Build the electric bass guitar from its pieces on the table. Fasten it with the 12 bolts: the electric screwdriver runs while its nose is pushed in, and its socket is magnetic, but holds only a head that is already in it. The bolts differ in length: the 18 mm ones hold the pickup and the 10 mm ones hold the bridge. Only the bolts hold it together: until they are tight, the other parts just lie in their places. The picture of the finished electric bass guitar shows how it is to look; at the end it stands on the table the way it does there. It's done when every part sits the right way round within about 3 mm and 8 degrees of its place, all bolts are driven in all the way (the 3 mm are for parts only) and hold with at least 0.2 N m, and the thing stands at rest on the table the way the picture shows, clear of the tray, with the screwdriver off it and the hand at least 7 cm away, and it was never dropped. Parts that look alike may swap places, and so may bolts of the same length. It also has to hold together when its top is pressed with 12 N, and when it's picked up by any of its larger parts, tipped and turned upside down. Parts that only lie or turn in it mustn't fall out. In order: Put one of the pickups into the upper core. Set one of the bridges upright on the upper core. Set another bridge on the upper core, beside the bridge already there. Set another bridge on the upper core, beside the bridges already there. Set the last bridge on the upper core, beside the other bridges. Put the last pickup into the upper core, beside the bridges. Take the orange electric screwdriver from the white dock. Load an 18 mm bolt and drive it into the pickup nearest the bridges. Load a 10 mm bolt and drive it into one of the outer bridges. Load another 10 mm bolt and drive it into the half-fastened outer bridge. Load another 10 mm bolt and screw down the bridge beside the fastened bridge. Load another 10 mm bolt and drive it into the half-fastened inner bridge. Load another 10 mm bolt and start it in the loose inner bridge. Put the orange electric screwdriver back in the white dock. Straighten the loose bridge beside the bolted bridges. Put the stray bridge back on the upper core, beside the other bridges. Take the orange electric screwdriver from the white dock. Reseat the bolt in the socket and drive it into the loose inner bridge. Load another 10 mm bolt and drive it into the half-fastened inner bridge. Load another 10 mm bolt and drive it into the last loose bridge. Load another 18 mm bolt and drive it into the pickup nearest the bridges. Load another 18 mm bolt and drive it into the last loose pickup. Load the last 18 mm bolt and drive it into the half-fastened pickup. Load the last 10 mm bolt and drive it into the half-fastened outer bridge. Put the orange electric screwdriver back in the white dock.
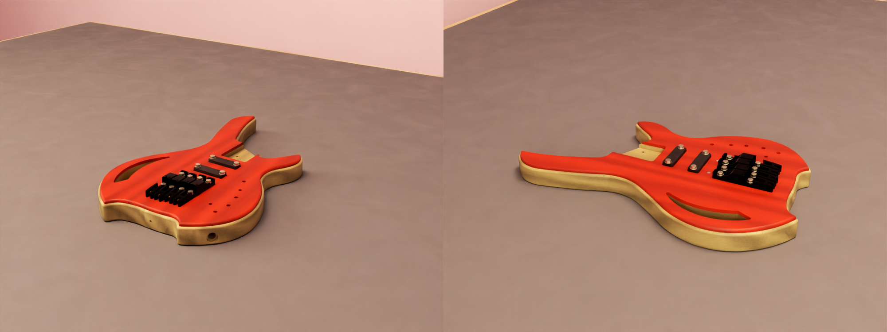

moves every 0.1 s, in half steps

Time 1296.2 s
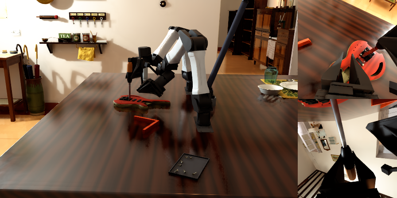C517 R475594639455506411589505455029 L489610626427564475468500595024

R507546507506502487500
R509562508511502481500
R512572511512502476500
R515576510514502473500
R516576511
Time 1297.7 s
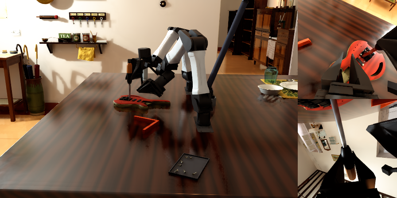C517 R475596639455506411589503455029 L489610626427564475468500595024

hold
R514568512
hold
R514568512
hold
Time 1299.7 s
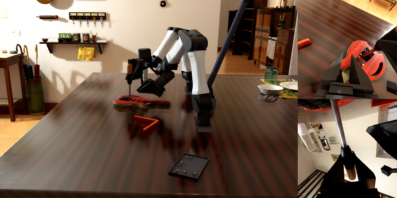C517 R475596639455506411589504455029 L489610626427564475468500595024

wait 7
R516566511
hold
R515560510513502477500
R512550508512502479500
R507532507509502487500
R502512504505502493500
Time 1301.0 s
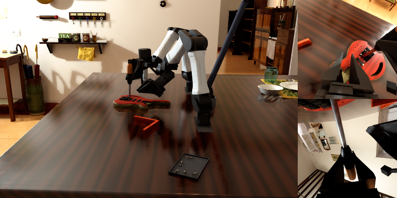C517 R475596639455506411589504455029 L489610626427564475468500595024

R498500503503502499500
R494494501502502501500
R494492501501502503500
hold
hold
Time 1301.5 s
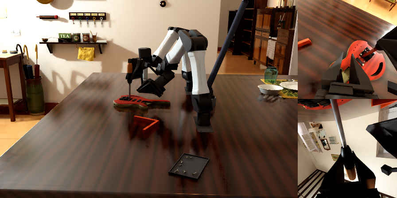C517 R475595639454505411589504455029 L489610626427564475468500595024

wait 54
R497496501501500503500
hold
hold
hold
hold
hold
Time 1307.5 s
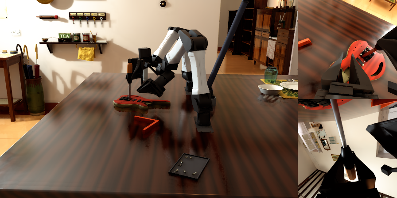C517 R475595639454505411589505455029 L489610626427564475468500595024

hold
hold
hold
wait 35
L500500500500500500496
R496494499 L504504483501494496500
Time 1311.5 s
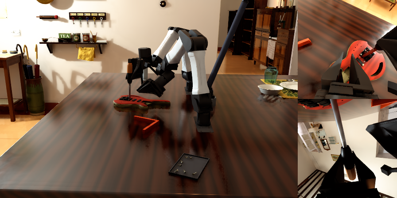C517 R475595639455505411589505455029 L489610626427564475468500595020

R494488498498502506500 L510508458504484491500
R492476497496502509500 L516514424509470484500
R491462496494500515500 L523518389510454478500
R491454496493500517500 L529522367514444473500
R491448496494498520500 L536524353517440473500
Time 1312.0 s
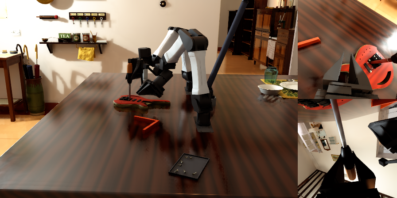C517 R475595639455505411589505455029 L489611614436569466452499588020

R493448495494496520500 L541526346517438473500
R495450497494494520500 L545526347518438474500
R498450496495490518500 L545524351522438476500
R498450496493490517500 L546520357523440477500
R498454496494490515500 L544520363525442478500
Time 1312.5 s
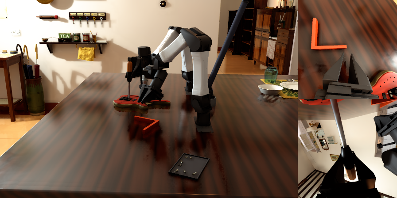C517 R474592639456504410590507457029 L494614584462580454422499563020

R497462498 L545522368525446481500
R497466498 L546524374527448482500
L548524378527448485500
L547522379529450486500
L546520381531450490500
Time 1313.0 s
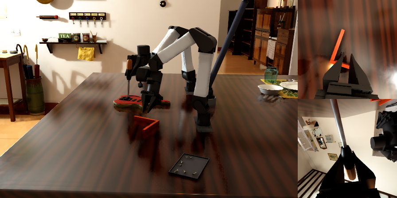C517 R474589639459503409591508459029 L502617558485589456404498529020

L544518380531450494500
L544518380531450497500
L547520379533450498500
L552522380533448498500
L552522383533448501500
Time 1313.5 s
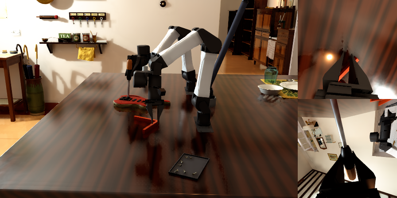C517 R474590639459503409591508459029 L511619534501595467400499493020

L555520382534446504500
L558516382533444508500
L559514383532442510500
L563512385531440514500
L566510387530436516500
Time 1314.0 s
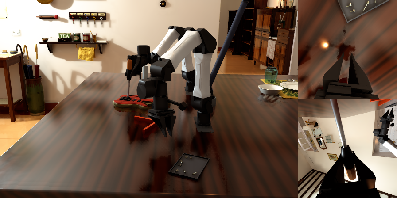C517 R474590639459503409591508459029 L524621506507599487414500449020

L565512392527438517500
L561516398523442516500
L549522419517452514500
L537528440512464511500
L523528467507478507500
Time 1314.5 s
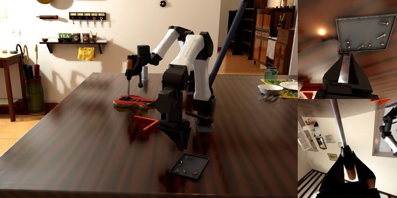C517 R474590639459503409591508459029 L536624485500600499437499422020

L511526488
L502518497502494504500
hold
hold
hold
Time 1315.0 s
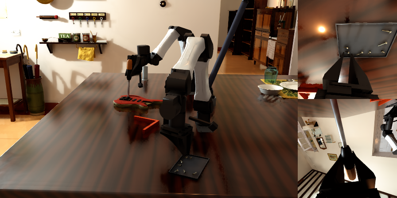C517 R474589639459503409591508459029 L537627483499600501441500420020

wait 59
L498504499
L498504496
L499506494
L501510496
L501512496
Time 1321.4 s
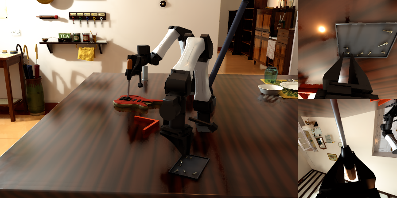C517 R474589639459503409591508460029 L538628483499600501441500419020

L501514496
L499514497
L498512496
L497510498
hold
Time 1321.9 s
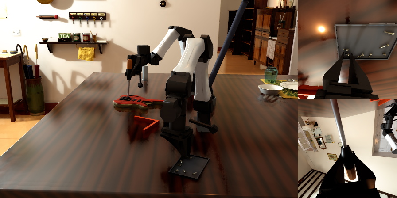C517 R474589639459502409591508460029 L538629483499600501441500419020

L497508501
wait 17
L497502501
hold
L496502502
L497502501499500502497
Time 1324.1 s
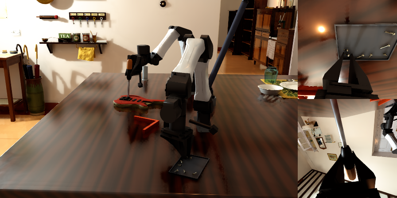C517 R474589639459502409591508460029 L538630483499600501441500419020

L497502501
L497502501501500503497
hold
L496502499501500503497
hold
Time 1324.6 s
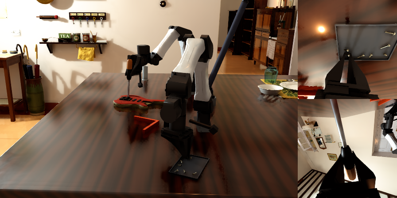C517 R474589639459502409591508460029 L538630483499600501441500419013

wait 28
L497498501
L497490501
L498482503502494501500
L501472506502484501500
L506468509503462499500
L510470507503438499500
